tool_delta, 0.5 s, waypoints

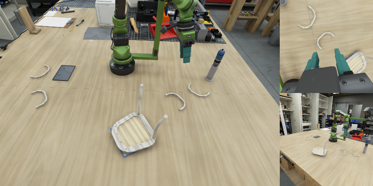R 217 390 585, 19 96 -19, 3 -19 -98, 44. Camera 656, 3 73 68, 100 -3 0

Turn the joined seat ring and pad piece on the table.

R332589488488474530500
